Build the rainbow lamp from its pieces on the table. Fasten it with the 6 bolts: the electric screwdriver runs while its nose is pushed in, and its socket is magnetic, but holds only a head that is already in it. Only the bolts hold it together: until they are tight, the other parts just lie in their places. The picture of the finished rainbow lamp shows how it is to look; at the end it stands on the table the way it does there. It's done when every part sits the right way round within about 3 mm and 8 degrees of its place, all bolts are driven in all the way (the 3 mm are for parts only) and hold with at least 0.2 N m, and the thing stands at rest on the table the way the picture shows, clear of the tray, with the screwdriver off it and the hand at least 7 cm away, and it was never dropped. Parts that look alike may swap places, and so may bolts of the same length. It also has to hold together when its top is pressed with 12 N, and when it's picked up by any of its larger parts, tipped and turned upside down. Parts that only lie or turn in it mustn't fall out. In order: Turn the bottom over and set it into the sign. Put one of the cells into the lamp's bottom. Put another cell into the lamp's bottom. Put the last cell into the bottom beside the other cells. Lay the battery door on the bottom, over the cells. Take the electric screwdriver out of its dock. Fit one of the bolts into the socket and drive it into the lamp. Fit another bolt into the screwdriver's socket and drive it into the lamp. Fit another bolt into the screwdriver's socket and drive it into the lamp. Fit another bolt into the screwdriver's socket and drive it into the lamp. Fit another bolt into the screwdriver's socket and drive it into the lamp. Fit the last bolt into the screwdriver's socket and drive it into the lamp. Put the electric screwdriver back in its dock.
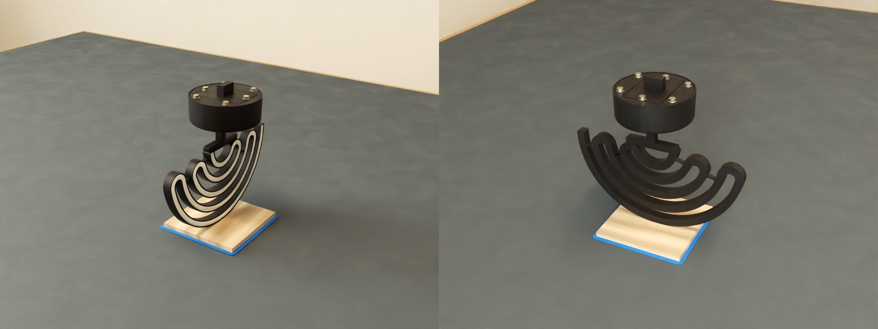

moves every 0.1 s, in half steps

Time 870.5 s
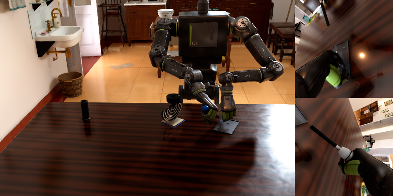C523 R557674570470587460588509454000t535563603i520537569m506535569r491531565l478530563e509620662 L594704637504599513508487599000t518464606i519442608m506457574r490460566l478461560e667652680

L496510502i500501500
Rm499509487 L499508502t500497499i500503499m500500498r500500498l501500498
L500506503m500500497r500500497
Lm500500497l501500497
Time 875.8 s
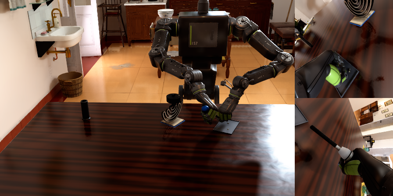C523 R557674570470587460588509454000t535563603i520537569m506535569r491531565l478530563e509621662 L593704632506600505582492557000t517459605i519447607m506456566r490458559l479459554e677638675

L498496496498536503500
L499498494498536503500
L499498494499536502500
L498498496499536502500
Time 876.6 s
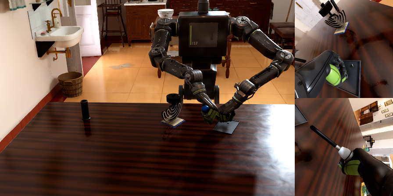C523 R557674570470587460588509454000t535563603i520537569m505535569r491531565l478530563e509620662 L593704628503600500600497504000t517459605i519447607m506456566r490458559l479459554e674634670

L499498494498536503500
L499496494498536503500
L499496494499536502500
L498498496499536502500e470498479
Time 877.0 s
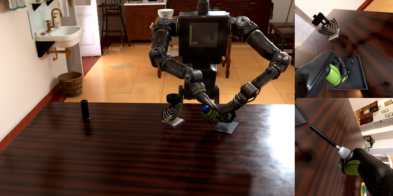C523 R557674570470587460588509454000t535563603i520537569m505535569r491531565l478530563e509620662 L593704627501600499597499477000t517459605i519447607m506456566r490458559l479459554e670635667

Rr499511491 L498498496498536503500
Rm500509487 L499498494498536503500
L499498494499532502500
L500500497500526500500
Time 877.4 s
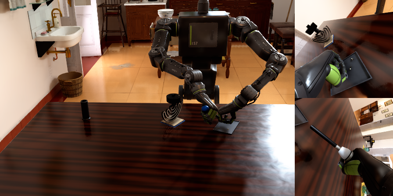C523 R557674570470587460588509454000t535563603i520537569m505535569r491531565l478530563e509620662 L593704625498600498588501453000t517459605i519447607m506456566r490458559l479459554e664635664

Ri501507486 L498504499500514500500
L499506502
L500508503t501500500i500500499m500500502r500500501l500500501
L500506503t500503501i499497501m500501505r500500502l500500502
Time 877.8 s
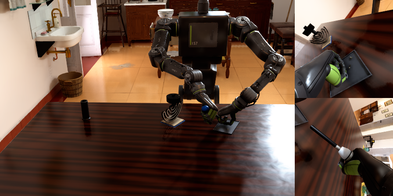C523 R557674570470587460588509454000t535563603i520537570m505535569r491531565l478530563e509620662 L593706625498600498586501450000t518459605i519447607m506456567r490458560l478459554e661636663

Lt500505501i499495501m500500505r500503504l501503504
L499498502i499495501m500499504r500503504l501502504
L499494502m500500502r500502503
L497488500t500502500m500500502r500500502
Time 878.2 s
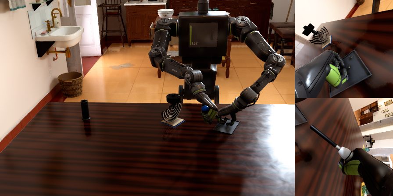C523 R557674570470587460588509454000t535563603i520537570m505535569r491531565l478530563e509620662 L593706625498600498586501450000t518464606i518441608m506456572r490461564l479462558e661636663

L497478498m500500502l500500501
Rm501509487 L495470494m500500502r500499501
Rr498511491 L494470491r500499501l500499501
L494474491
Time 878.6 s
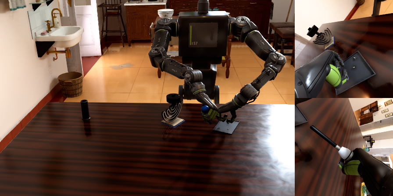C523 R557674570470587460588509454000t535563603i520537569m506535569r491531565l478530563e509620662 L592700623498600498586501450001t517465606i518441608m506456574r490460565l479461559e661634662

L496484495
hold
Rm500509487 L498498503
hold
hold
hold
Rr499511491
hold
hold
Rm499509487
hold
hold
hold
Rl501510485
hold
hold
hold
Rm500509487l500509485
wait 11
Rm501509487
hold
hold
hold
hold
hold
Rm500509487
Rr499511490
hold
hold
Rm499509487l500509485
hold
hold
hold
hold
hold
hold
hold
Rr498511491
Rm500509487
hold
Rr499511491
hold
hold
hold
hold
hold
hold
hold
Rm501509487
hold
hold
hold
hold
hold
Rm500509487
hold
hold
hold
hold
Rm499509486
hold
hold
hold
hold
hold
hold
hold
hold
Rm500509487
hold
hold
hold
hold
hold
hold
hold
hold
hold
Rm501509487
hold
hold
hold
hold
hold
Rm500509487
hold
hold
hold
hold
Rm499509487
hold
hold
hold
hold
hold
hold
hold
Rm500509487
hold
hold
hold
hold
hold
hold
hold
hold
hold
Rm501509487
hold
hold
hold
hold
hold
Rm500509487
hold
hold
hold
hold
Rm499509487
hold
hold
hold
hold
hold
hold
hold
Rm500509487
hold
hold
hold
hold
hold
hold
hold
hold
hold
Rm501509487
hold
hold
hold
hold
Rl501509485
Rm500509487
hold
hold
hold
hold
Rm499509487
hold
hold
hold
Rl500509485
hold
hold
hold
hold
Rm500509487
hold
hold
hold
hold
hold
hold
hold
hold
hold
Rm501509487
hold
hold
hold
hold
hold
Rm500509487
hold
hold
hold
hold
Rm499509487
hold
hold
hold
hold
hold
hold
hold
hold
Rm500509487
hold
hold
hold
hold
hold
hold
hold
hold
Rm501509487
hold
hold
hold
hold
hold
Rm500509487
hold
hold
hold
hold
Rm499509487
hold
hold
hold
hold
hold
hold
hold
hold
Rm500509487
hold
hold
hold
hold
hold
hold
hold
hold
hold
Rm501509487
hold
hold
hold
hold
hold
Rm500509487
hold
hold
hold
hold
Rm499509487
hold
hold
hold
hold
hold
hold
hold
hold
Rm500509487
hold
hold
hold
hold
hold
hold
hold
Rl500509485
Rm501509487
hold
hold
hold
hold
hold
Rm500509487
hold
hold
hold
hold
Rm499509487
hold
R498494503
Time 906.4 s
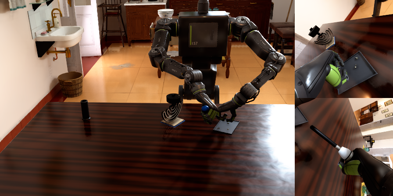C523 R557674570470587460588509454000t535563603i520537570m505535569r491531565l478530563e509620662 L592699622498600498586501450001t517465606i518441608m506456574r490460566l479461560e661633661

R487482505 L499496504500490500500
R473468508 L500492507501476498500i500501500
R467462509 L503490509500464497500t500499500e531492512
R470466508 L503490509500458497500
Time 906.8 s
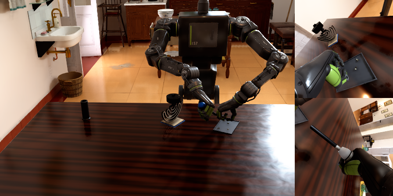C523 R552669571470587460588509454000t535563603i520537570m505535569r491531565l478530563e504619663 L592698623499600498593500464001t518465606i518441608m506456574r490460566l479461560e666632663

R474472506 L503490509502452497500
R479478505 L502492511502448497500
Rm500509487 L504492512502448497500
Rr499511490 L504492515502450497500
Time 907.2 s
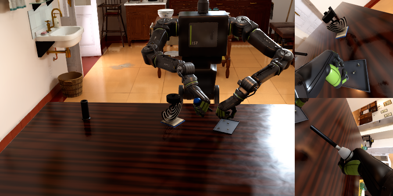C523 R548665571470587460588509454000t535563603i520537570m505535569r491531565l478530563e500617664 L593697625502600500600498502000t518464606i518442608m506456574r490460566l479461560e674630667

R499496504 L502492514502450497500e525488510
L502494514502450497500
L502494514502450497500
L502496514502450497500
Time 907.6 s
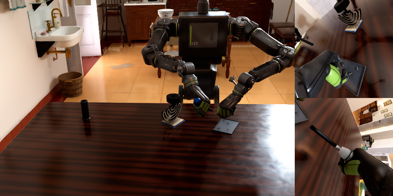C523 R548665572470587460588509454000t535563603i520537569m505535569r491531565l478530563e500617664 L594696628505600503592495539000t518464606i518442608m506456574r490460566l479461560e679629670

L502496514502450497500
L503496517502448497500
Rm501510487 L502494514501448496500
Rr498511491 L502496514502446494500
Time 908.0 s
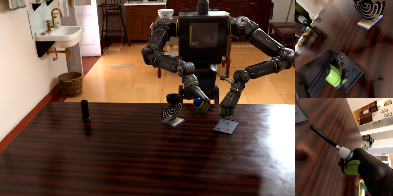C523 R548665572470587460588509454000t535563603i520537569m505535569r491531565l478530563e500617664 L595695631505600506570492571000t518464606i518442608m506456574r490460566l479461560e679633673

L502496514503444495500
L503498517502446497500
L503498517501446496500
Rm500509487 L503498517501446496500e472522495
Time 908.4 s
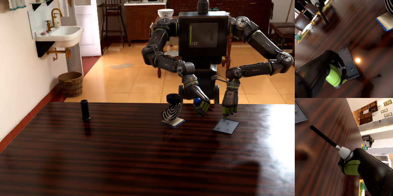C523 R548665572470587460588509454000t535563603i520537569m506536569r491531565l478530563e500617664 L596695634505599510534489593000t518464606i518442608m506456574r490460566l479461560e676639674

L501502516502452497500
L501506513502460497500
Rr499511491 L500510510502470497500
L500510507502480497500
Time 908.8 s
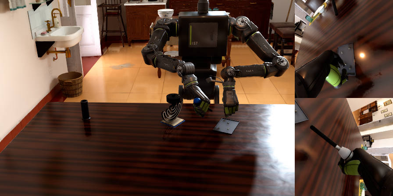C523 R548665572470587460588509454000t535563603i520537570m506535569r491531565l478530563e500617664 L596697636503599513504487599000t518464606i518442608m506456574r490460566l479461560e671644674

L501508506500488497500
L500506503
Rm499509487 L499502502500500500500
hold
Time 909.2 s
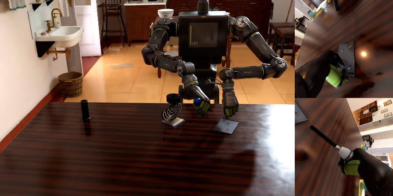C523 R548665572470587460588509454000t535563603i520537570m506535569r491531565l478530563e500617664 L596698637503599513498487599000t518464606i518442608m506456574r490460566l479461560e669645674

L499498502
Rl501509485
hold
hold
hold
Rm500509487
hold
hold
hold
hold
Rl500509485
hold
hold
hold
hold
hold
Rm501509487
hold
hold
hold
hold
hold
Rm500509486
hold
hold
hold
hold
Rm499509487
hold
hold
hold
hold
hold
hold
hold
Rm500509487
hold
hold
hold
hold
hold
hold
hold
Ri500507487
hold
Rm501509487
hold
hold
Ri501507487
hold
hold
hold
Rm500509487
hold
Ri502507486
hold
hold
hold
Rm499509487
hold
hold
hold
Ri501507486
hold
hold
hold
hold
hold
Rm500509486
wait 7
Rm501509487
hold
hold
hold
hold
hold
Rm500509487
hold
hold
hold
hold
Rm499509487
hold
hold
hold
Rr499511490
L498502503
L493510503
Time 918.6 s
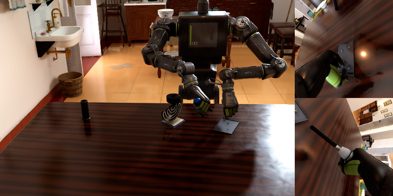C523 R548665572470587460588509454000t535563603i520537570m505535569r491531565l478530563e500617664 L596699637503599513499487599000t518464606i518442608m506456574r490460566l479461560e669645674

L492520501
Rm500509487 L489526502
Rr499511491 L491524503
L494516501
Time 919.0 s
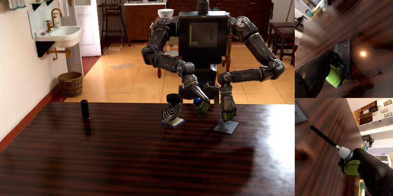C523 R548665572470587460588509454000t535563603i520537570m505535569r491531565l478530563e500617664 L594705637503599514499487599000t518464606i518442608m506456574r490460566l479461560e667648675

L497510500i500501499
L499508502t500498499i500504498m500500498r500500499l500500498
L500506503m500500497r500500497
Li500502499m500500497l500500497
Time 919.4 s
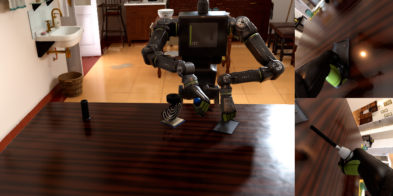C523 R548665572470587460588509454000t535563603i520537570m505535569r491531565l478530563e500617664 L594706636503599513499487599000t518463605i519445606m507456572r490460564l479461558e666649676

Li500501500m500500497r500500497
Lm500500497r500500497l500500498
Ri500507486 Lm500500497l500499498
Lt500499500i500501501m500500497r500499498l500499498
Rm501509487 Ll500499498
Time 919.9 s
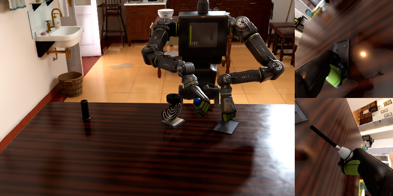C523 R548665572470587460588509454000t535563603i519537570m505535569r491531565l478530563e500617664 L594706636503599513499487599000t518462605i519446606m507456568r490460560l479460555e666649676

Ri501507486 Lr499499499
Lt500498500i500501500r499499499
Li500501500
hold
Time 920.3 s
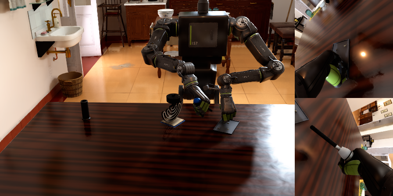C523 R548665572470587460588509454000t535563603i520537570m506535569r491531565l478530563e500617664 L594706636503599513499487599000t518461605i519446606m507456567r490459559l478459554e666649676

hold
Rm500509487 Li500502500
hold
Lt500498499
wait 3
Rm499509487r498511491
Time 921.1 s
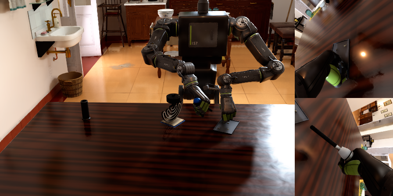C523 R548665572470587460588509454000t535563603i520537570m505535569r491531565l478530563e500617664 L594706636503599513499487599000t518461606i519447606m507456566r490458559l478459554e666649676

Ri502507486
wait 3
Ri501507486
L499500504
Rr499511491 L499496504
L499490504
Rm500509487 L500486503
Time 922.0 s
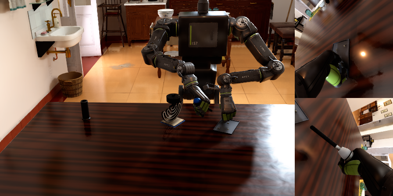C523 R548665572470587460588509454000t535563603i520537570m505535569r491531565l478530563e500617664 L594706637503599513499487599000t518460605i519447607m507456566r490458559l478459554e666648676

L500486500500504500500
L500490497499514502500i500502500
L500500503500498500500
L501502506
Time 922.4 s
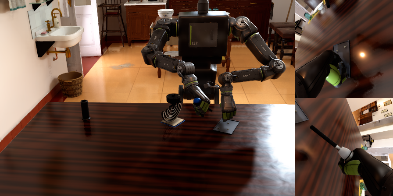C523 R548665572470587460588509454000t535563603i520537570m505535569r491531565l478530563e500617664 L594704637503599513501487599000t518460605i519448607m507456566r490458559l478459554e667648675

Lt500498499
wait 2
Rm501509487
hold
L499498502500506500500
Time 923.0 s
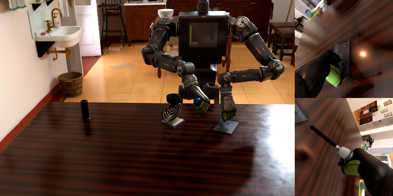C523 R548665572470587460588509454000t535563603i520537570m506535569r491531565l478530563e500617664 L594704637503599513500486599000t517460605i519448607m507456566r490458559l478459554e667648675

L500496497499518502500
L499496494498528503500
L499496494498532503500
Rm500509487 L497494493497532500500
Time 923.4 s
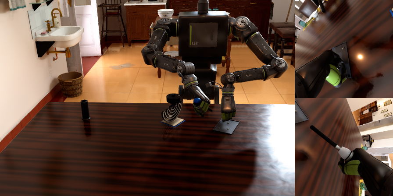C523 R548665572470587460588509454000t535563603i520537570m506535569r491531565l478530563e500617664 L594704635504599511521488597000t517460605i519448607m507456566r490458559l478459554e670646676

L500494493497532500500
L500496493498532503500
L500498493498534503500
L499498494498536503500e516474491
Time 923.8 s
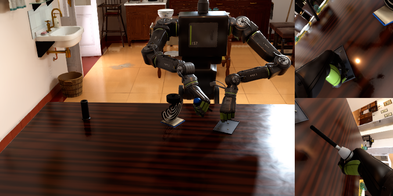C523 R548665572470587460588509454000t535563603i520537570m506535569r491531565l478530563e500617664 L594704633506599508546490588000t517460605i519448607m507456566r490458559l478459554e674642675

L499498494498534503500
Rm499509487 L500498493498534503500
L500498493499536502500
L499496494499536502500
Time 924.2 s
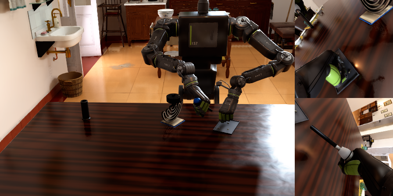C523 R548665572470587460588509454000t535563603i520537570m505535569r491531565l478530563e500617664 L594704631506600506568492573000t517460605i519448607m507456566r490458559l478459554e677637674

L499498494498534503500
L499498494499534504500
L502498494499536502500
L500496493498536503500
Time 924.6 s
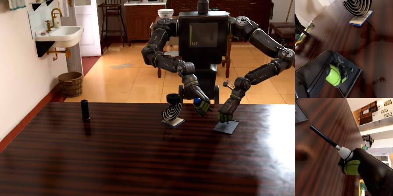C523 R548665572470587460588509454000t535563603i520537570m505535569r491531565l478530563e500617664 L594704629505600503585494552000t517460605i519448607m507456566r490458559l478459554e678632671

L499498494498536503500
L499498494498534503500
L499498494498534503500
Rm500509486 L500498493499536502500
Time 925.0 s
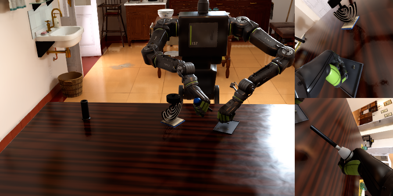C523 R548665572470587460588509454000t535563603i520537570m505535569r491531565l478530563e500617664 L594704627503600501596497528000t517460605i519448607m507456566r490458559l478459554e677629669

L500498493497536500500
L499496494496536502500
L499498494498536503500e482502487
L499498494498536503500
